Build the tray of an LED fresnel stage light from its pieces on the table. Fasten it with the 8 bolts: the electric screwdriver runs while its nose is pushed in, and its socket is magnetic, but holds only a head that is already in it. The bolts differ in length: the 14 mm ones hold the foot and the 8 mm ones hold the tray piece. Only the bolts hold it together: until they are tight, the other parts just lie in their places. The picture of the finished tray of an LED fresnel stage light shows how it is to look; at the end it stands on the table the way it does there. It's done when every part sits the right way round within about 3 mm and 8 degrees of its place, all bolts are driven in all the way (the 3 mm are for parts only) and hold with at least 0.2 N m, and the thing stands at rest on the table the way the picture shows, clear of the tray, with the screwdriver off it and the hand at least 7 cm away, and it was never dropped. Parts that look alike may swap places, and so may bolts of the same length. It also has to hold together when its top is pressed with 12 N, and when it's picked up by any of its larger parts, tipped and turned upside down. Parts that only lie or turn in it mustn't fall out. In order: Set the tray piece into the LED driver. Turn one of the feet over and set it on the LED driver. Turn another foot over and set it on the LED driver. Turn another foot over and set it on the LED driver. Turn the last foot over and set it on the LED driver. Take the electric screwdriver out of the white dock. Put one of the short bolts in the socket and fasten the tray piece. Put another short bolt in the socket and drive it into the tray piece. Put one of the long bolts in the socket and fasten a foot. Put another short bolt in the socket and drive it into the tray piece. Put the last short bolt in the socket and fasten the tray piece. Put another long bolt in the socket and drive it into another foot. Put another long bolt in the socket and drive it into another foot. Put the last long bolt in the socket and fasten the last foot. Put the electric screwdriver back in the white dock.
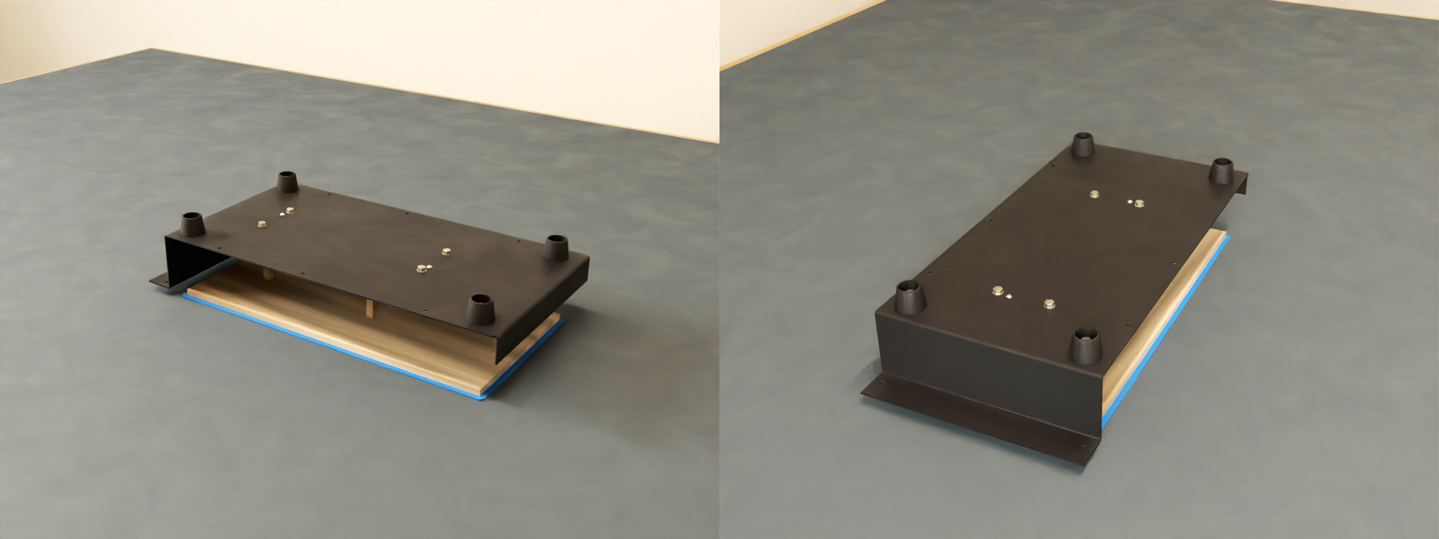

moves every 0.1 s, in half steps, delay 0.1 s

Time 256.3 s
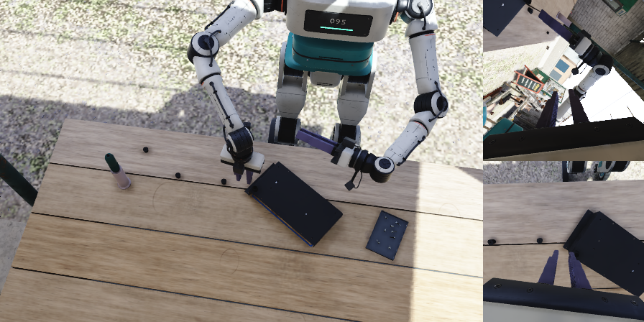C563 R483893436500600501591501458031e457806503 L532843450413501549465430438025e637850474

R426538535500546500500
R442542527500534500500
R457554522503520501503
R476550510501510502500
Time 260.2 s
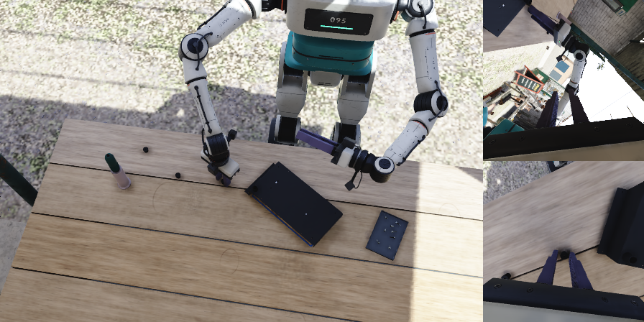C563 R469914443500600502576502435028e451815508 L532844450413501548465430438025e637849474

R500500500500500500472
hold
hold
hold
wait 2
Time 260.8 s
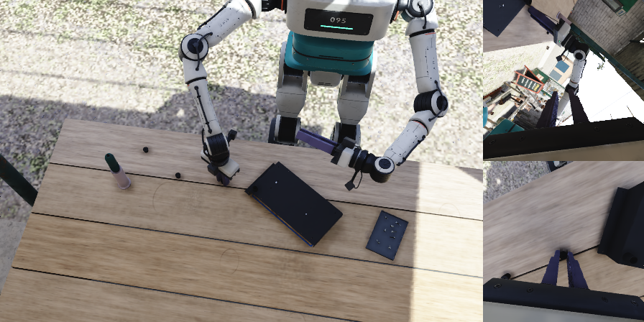C563 R469914443500600502576502435018e451815508 L532844450413501548465430438025e637849474

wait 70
R500488500
R499466498
R499454498
R500456500
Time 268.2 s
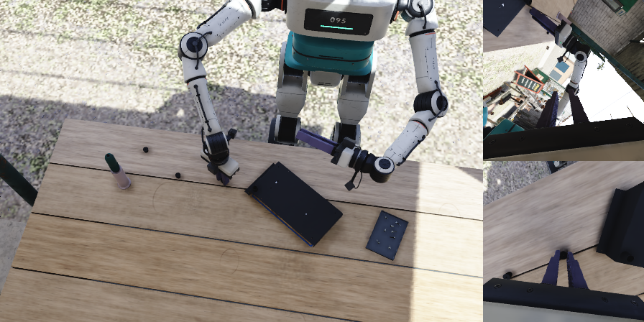C563 R469911443500600502576502435018e450814509 L532844450413501548465430438025e637849474

R500470500
R500486500
hold
R500500500
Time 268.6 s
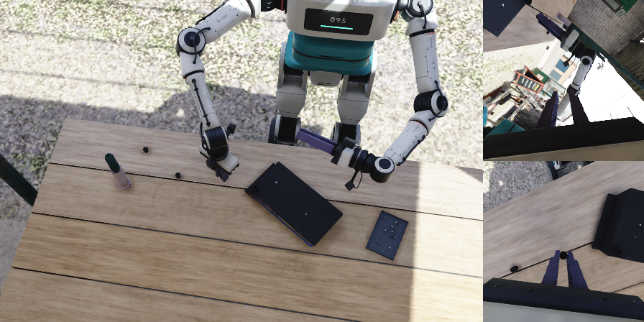C563 R469904443500600502576501435018e449811510 L532844450413501548465430438025e637849474

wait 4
B500500499
R496500504 L496500502500502500500 B500500493
R486500512500502500500 L487500505500504500500 B500500483
R471500523499506498500 L471500510500506500500 B500500471
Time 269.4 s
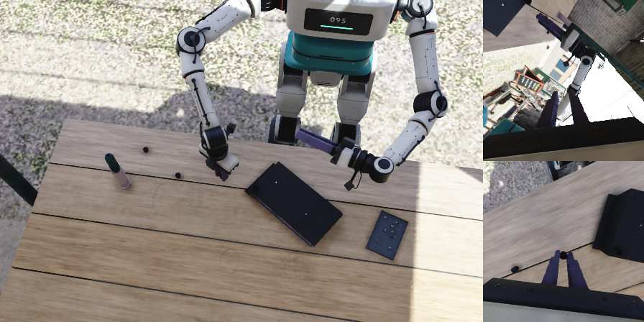C563 R468904444500600502576502435018e449811511 L531844450413501549464430438025e635849474

R463500534499510498500 L463500516500510500500 B500500459
R462500539500510500500 L462500519500510500500 B500500449
R466500539502510499500e480492535 L464500518500508500500 B500500441
R471500537502508499500 L469500518500508500500 B500500434
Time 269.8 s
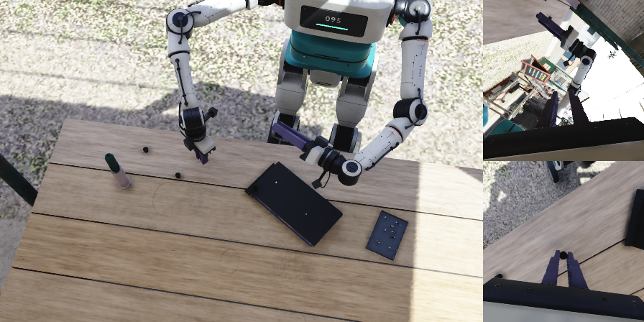C563 R445904467500600502560501420018e437810541 L508844461425500567452430447025e609847464

R476500532500506500500 L473500518500508500500 B500500429
R483502529500506500500 L479502515500506500500 B500500425
R488500521 L487498513 B500500423
R495498516502504499500 L493500508498502501500e496502496 B500500423
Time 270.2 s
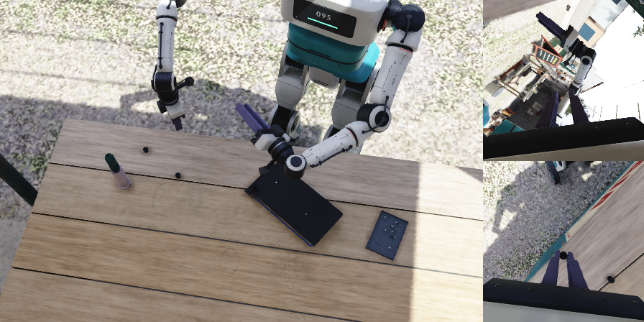C563 R423904504501600501537501407018e434810578 L482844481447500585440430462025e579845460

Re500498504 L497500504 B500500425
R501500497501500502500 L501500497500498500500 B500500428
R503500487501498502500 L505498493 B500500434
R505502479500496500500 L508504485499496498500 B500500441
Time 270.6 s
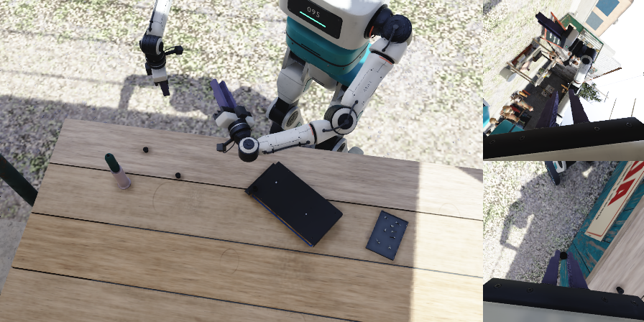C563 R414904540501600502514501401018e440810607 L466844503467500594433430477025e556844460

R504498469500494500500 L512500479500494500500 B500500450
R505500462500492500500 L513500473500492500500 B500500460
R504500455500492500500 L515498468500492500500 B500500471
R503500449500492500500 L518498464500490500500 B500500482
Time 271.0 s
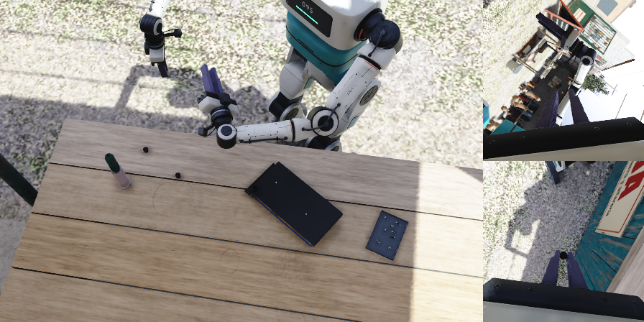C563 R412904554502600501505501400018e445810616 L460844513476501597431430483025e549846459

R504500446501490502500 L519500461500490500500 B502500493
R505500448501490502500e495498454 L517502462502490499500 B511500499
R502500459500492500500 L512500471502492499500 B526500501
R498502474 L504504482 B540500500
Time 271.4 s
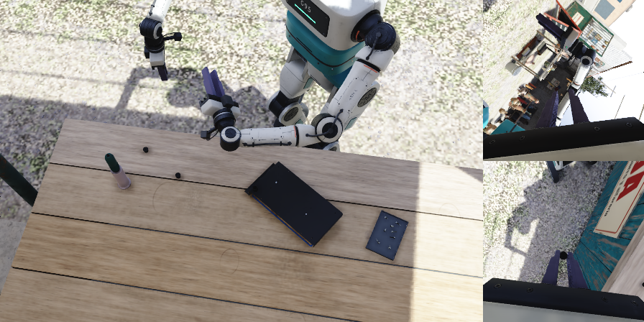C563 R411904546501600502509501400018e441811605 L461843507471501596432430480025e552849450

R498504487 L499504489500500500500 B547500500
B543500500
B530500500
B512500501
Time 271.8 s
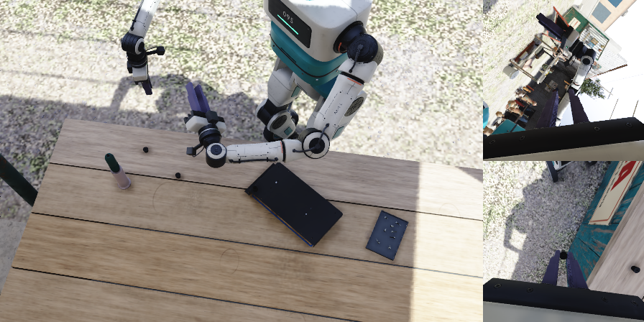C563 R395904531502600502510501401018e427811593 L446844493470500595432430479025e538849439

R503496496498498501500 L507496501500498500500 B501500508
R505496479499494503500 L512496487500496500500 B497500522
R508500453501492502500 L517500467500492500500 B498500538
R512502436502488499500 L525502456500488500500e551512472 B500500551
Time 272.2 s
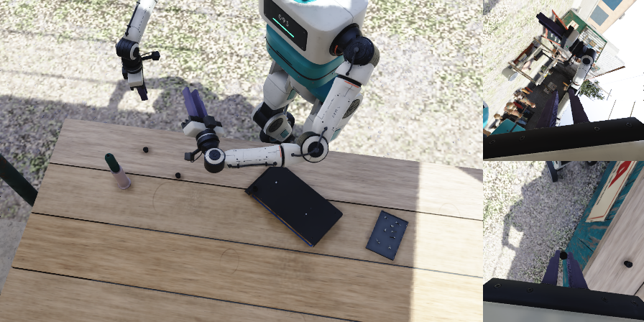C563 R396904521501600501517501402018e425811581 L449844486464501593433430475025e549849437

R517500436500488500500e507504438 L530500458500488500500 B501500561
R518498446501490502500 L528500466500490500500e546508484 B501500567
R515498459499492503500e511500463 L524500477501492502500 B500500570
R511502477 L515502486 B500500569
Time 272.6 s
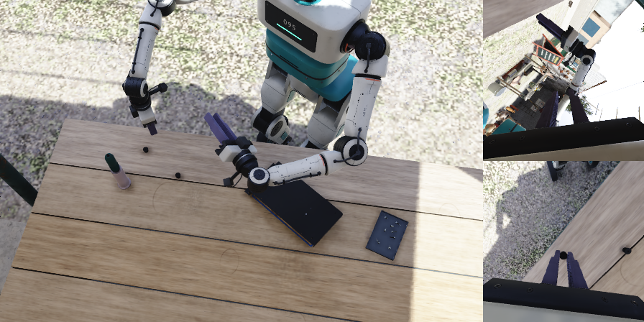C563 R410904480501600503543502410018e425813545 L470844461440501580443430458025e582851437

L504496496 B500500565
R496502509 L493500508500502500500 B500500556
R483502524499504498500 L480500514500504500500 B500500544
R472500539499508498500 L470500520500508500500 B500500530
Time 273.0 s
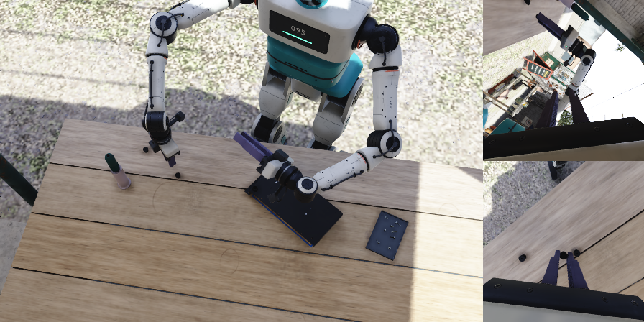C563 R426904455500600502560502420018e427813524 L489844447426500567452430447025e599851444

R463500550500512500500 L462502526500512500500 B500500515
R460500554500512500500 L456500529500512500500
R464500549499512498500e477490543 L459500525499510498500
R477500534 L473500518499508498500e469490496
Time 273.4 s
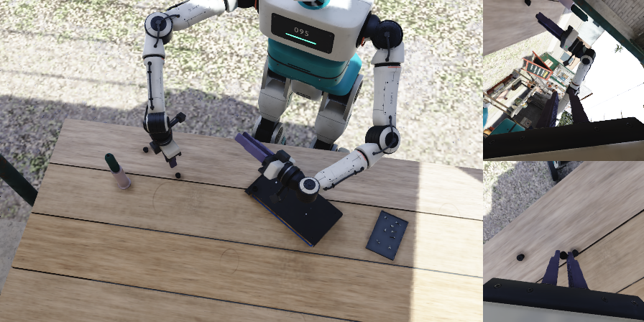C563 R422904460500600502556501417018e421811531 L484844450429500570450430449025e591849445

R490500516502504499500e495496512 L488500508
R498502505
R499496498 L500496500
hold
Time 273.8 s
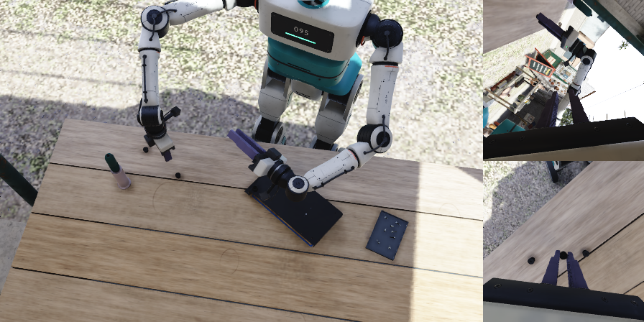C563 R419904463501600502554501416018e421811533 L482844452431500572448430451025e589848445

R498500501
hold
R500500500
hold
hold
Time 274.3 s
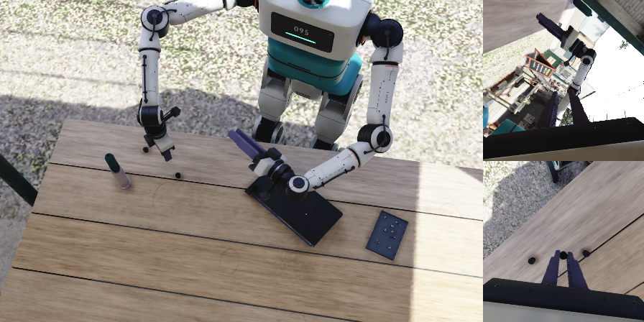C563 R419904463501600502554501416018e421811533 L482844452431501572448430451025e589848445

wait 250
R507492487496502496500
R522480464487506488500
R538466443481510480500
R550456426476514474500
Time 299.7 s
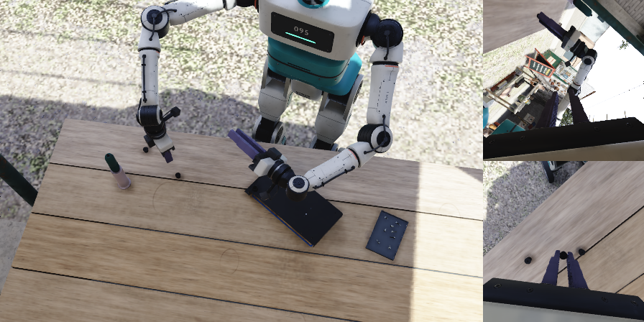C563 R422902460505600498552496415018e421811533 L482844452431501572448430451025e589848445

R559448417471516470500
R564444418471518465500e500504500
R568440426469518462500
R575436435469516460500
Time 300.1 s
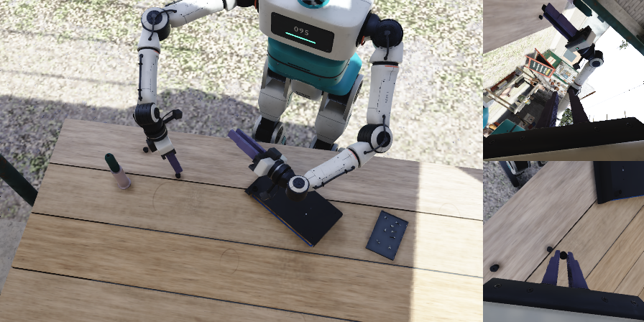C563 R434891443525594477538469413018e421812532 L482844452431501572448430451025e589849445

R581432448469516457500
R586430461470516454500e487518536
R590430475470514454500 L510500493506500495500
R596430490470512454500 L527500482516500483500
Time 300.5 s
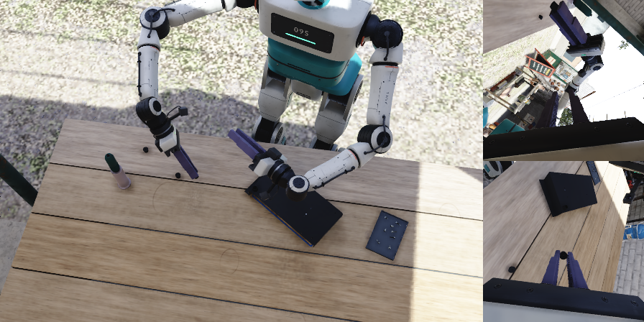C563 R452876431548574453512442420018e419816537 L482844452431501572448430451025e589849445

R598432504474512453500 L544500471526500471500e529484492
R597432514474510453500 L557498462534500465500
R593436525475506454500 L563498455538500461504e530492496
R589442534478504457500 L563500455539500458500
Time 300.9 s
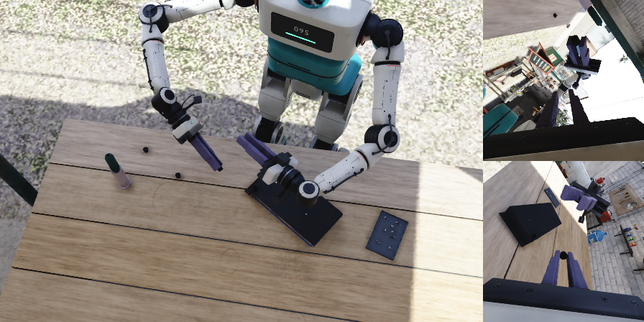C563 R475859431564539434479427435018e416825551 L492843445430501572435456438025e596847443

R581444537479504459500e513574543 L554500461537502459500e519496497
R575448538481502462500e522590540 L544500471534502465500
R564456535485500470500 L522502487527500473497
R552466528487500475500e527564522 L502500504514500484500
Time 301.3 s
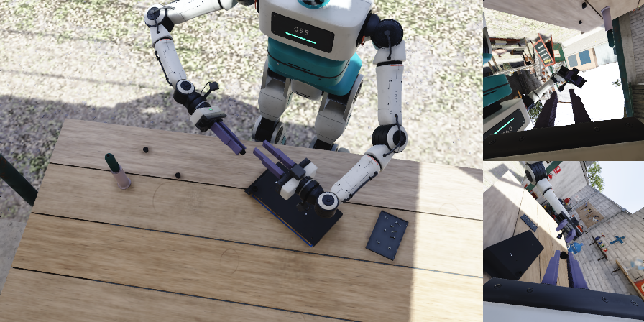C563 R492847439569511429456428446018e420840559 L503843437431501572428494431029e600846443

R533480517492500484500 L495500512505502493500
R513492507 L496500509
L497500504500500500500
L500500500
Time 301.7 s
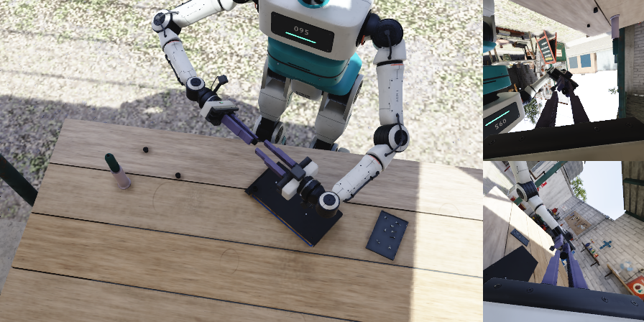C563 R497843443570501429449430450018e422845561 L502843439431501573427501431026e600846443

hold
hold
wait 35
L498500501
L491500504
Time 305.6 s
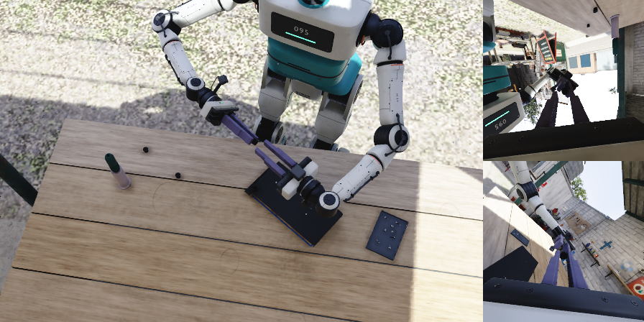C563 R497843443570501429450430450018e422845561 L502843439431501572428501431026e601846443

L485500510500500500503
L484500513
L486500512
L488500511500500500496
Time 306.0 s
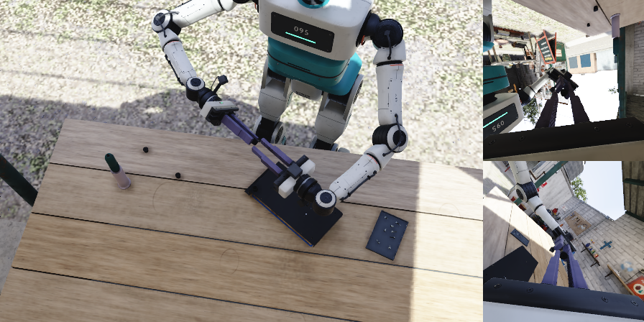C563 R497843443570501429450430450018e422845561 L500843440431501572428500431029e599846443

L491500509
L496500504
hold
L500500500500500500474
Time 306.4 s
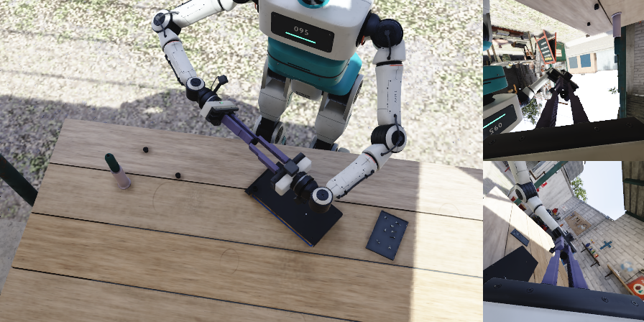C563 R497843443570501429450430450018e422845561 L498843442431501572428500431025e599847443

hold
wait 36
R501500502500500500515
R501500502500500500508
hold
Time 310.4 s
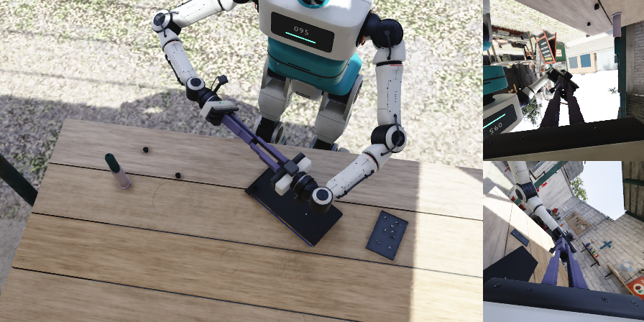C563 R497843443570501429449430450018e422845561 L498843442431501572427500431016e599847443

hold
hold
hold
R498500501 L502500499
R484500517e505514524 L514504488498500496500
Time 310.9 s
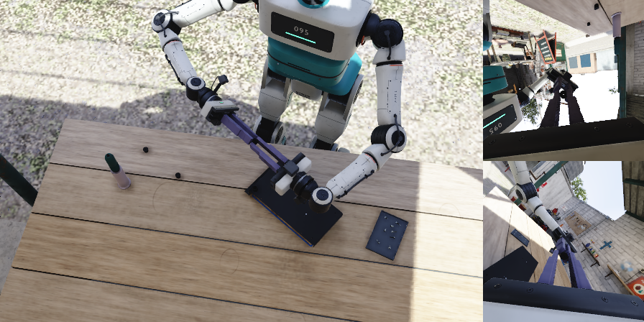C563 R498843443570501429449430450026e422845561 L498843442431501572428500431016e599847443

R464500536 L529512477495500489500
R446512543509500504500 L531530487483498475500
R432528539519500511505 L525548505470498459500
R428548521534500519500 L521558514465498448500
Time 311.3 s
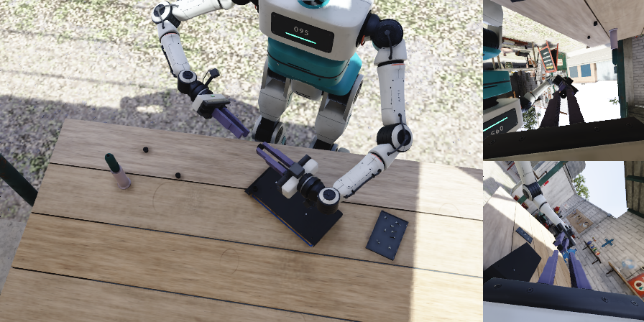C563 R486846451570509429452432445026e420842572 L503849440432522570429505430016e605842441

R427566501548502525503 L521560514464496446500e529446483
R424574491555504528500 L522562513462494447500
R422576492556506530500 L523560515461492448500
R421578495555510533500 L522562516461492450500
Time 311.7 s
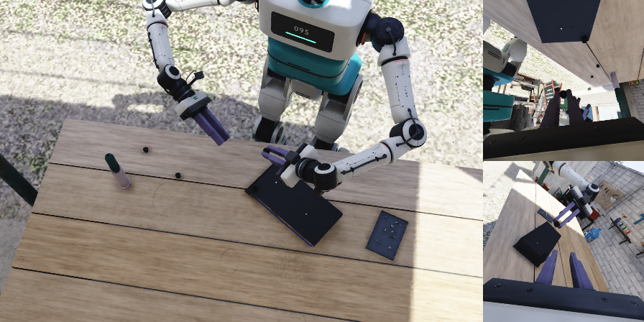C563 R470861450562548438463449423031e416828567 L508862444447565555436512424016e610831438

R419578496555512533500 L522562516461490450500
R417576495553512534500e500474428 L522564518461490450500
R416574498551514535503 L522564518460488451500e458460488
R414570498552514537500 L521564514459486454500
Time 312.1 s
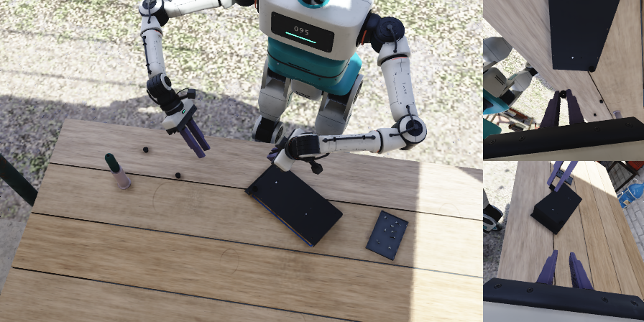C563 R455876449545578456465470411029e415824556 L511875447470590532446511417016e607826436

R415568500550516537504 L518562513457488454500
R420568502548516538500 L514566511466490463500
R428570503547516539500 L512572510477492476500
R443568497537512533500 L510568506487496488500
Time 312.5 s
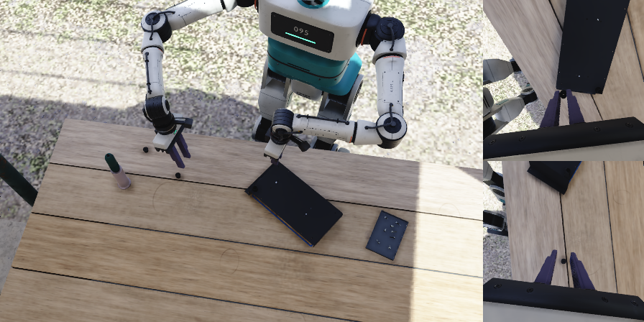C563 R436892449517598486459494409033e420821537 L514889450498600503455502411016e593821435

R460570496522508522500 L505554502
R477566498511504512500e525518465 L503530501
R493556499 L501512502
R502532499
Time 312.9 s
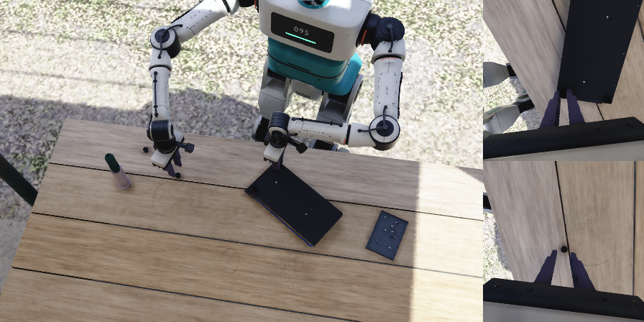C563 R428906449502600501454502411033e427823523 L516899451501600500456500410016e589825436

R503514501
hold
hold
hold
hold
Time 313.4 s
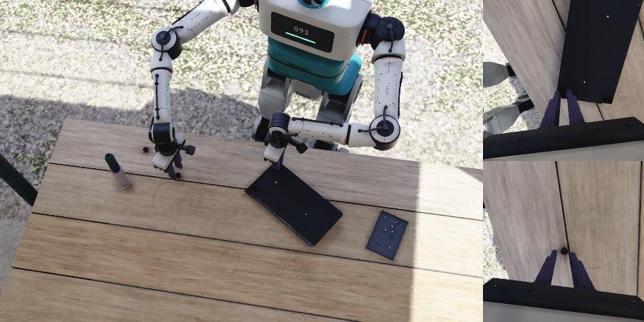C563 R428909449502600501455501411033e428825523 L516899451501600500456500410016e590825436

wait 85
L504500498
L505500497
L506502499
L503506501
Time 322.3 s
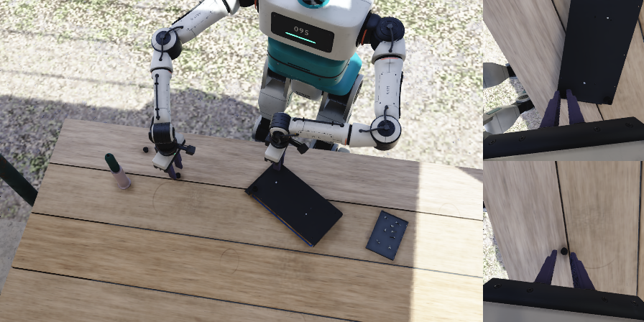C563 R428909449502600501455501411033e428825523 L517899450501600500456500410016e591825436

L503506501
L501504502
L500502500
L500502500
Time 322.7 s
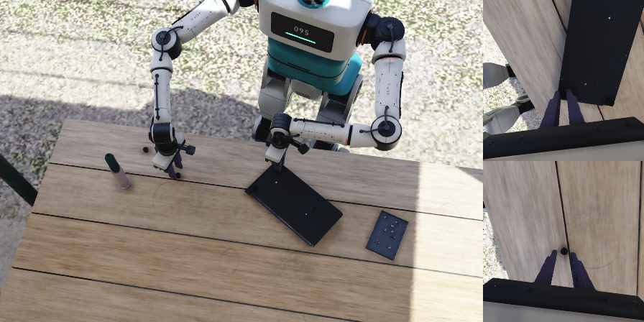C563 R428909449502600501455501411033e428825523 L517900451501600500456500410016e591826436

hold
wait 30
L499500498
L497500499
hold
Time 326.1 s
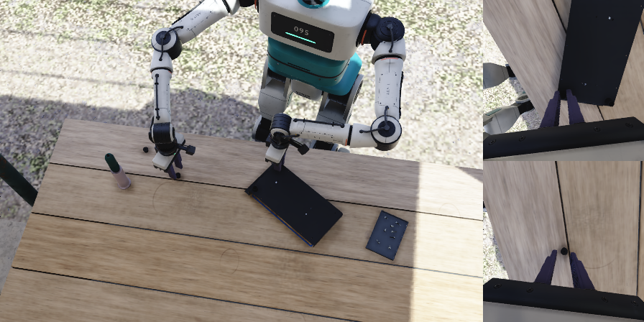C563 R428909449502600501455501411033e428825523 L517901450501600500456500410016e591826436

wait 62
L500500500500500500514
L500500500500500500509
hold
hold
hold
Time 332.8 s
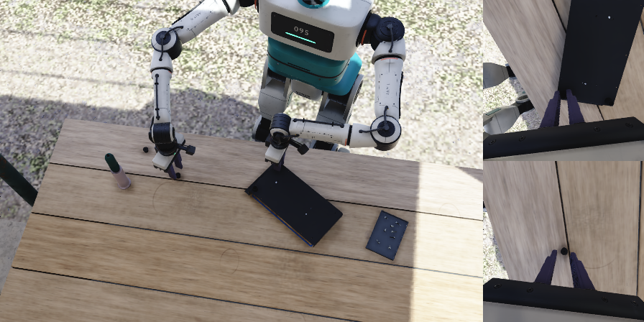C563 R428909449502600501455501411033e428825523 L517901450501600500456500410024e591826436

hold
R500500500500500500503
R501506497 L500482500
R503516496500500500496 L500458500
R504520496 L498448501
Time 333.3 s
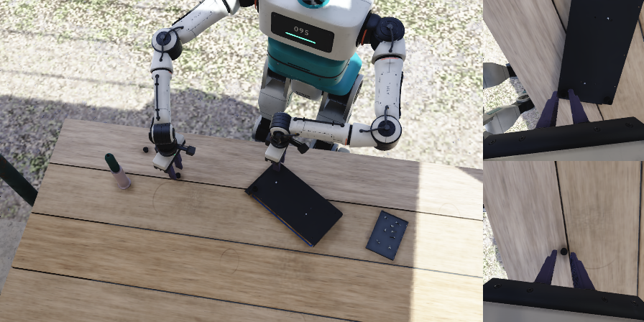C563 R428910449502600501455501411033e428825523 L517898451501600500456500410025e591825436

R503520496 L498454501
R500518500 L501470502
R500514500 L500488500
R499508498
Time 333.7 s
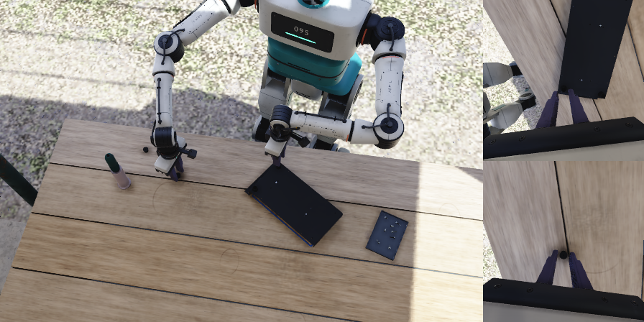C563 R429914448502600501455502411029e430828522 L516889451500600500456500410025e591821435

R499504498
L500500500
R500500500500500500471
hold
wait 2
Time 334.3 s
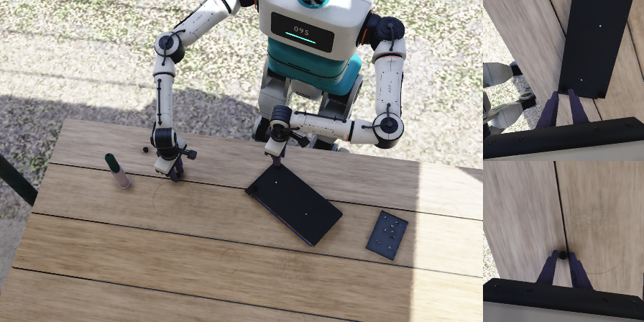C563 R429915448502600501455502411029e430828521 L516889451501600500456500410025e591821435

hold
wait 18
R500498500
R504482498495500489500 L496498500504494509500e519498497
R510458497487500475500 L490496503511486521500
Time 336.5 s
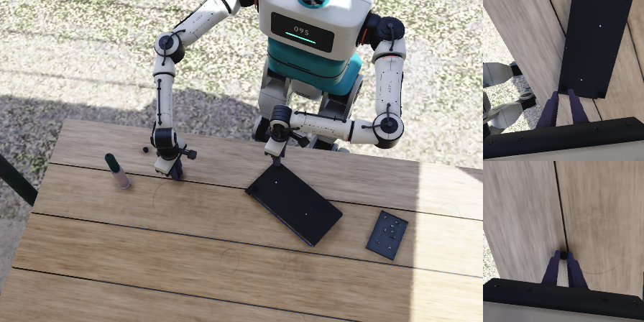C563 R429915448502600501455502411018e430828521 L516889451501600500456500410025e591821435

R527442500480500461500 L486492503519480533500
R550436502476500452500e467496559 L482488505527478540500
R574442505474500448500 L481484503531476543500
R596452508475500446500 L479484504533476544500
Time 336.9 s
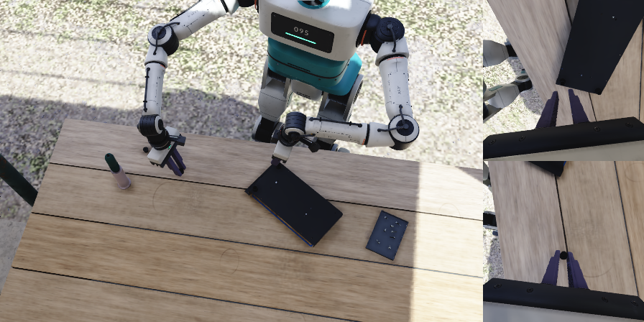C563 R437901448532594485455501411018e422828535 L513887451474595514470505405025e609826436

R605458512474500444500 L480484505535476543500
R605456512472498445500 L482480505537478542500
R602452511472498445500e497538555 L482478505539480541500
R600450512474500444500 L483480502540480540504
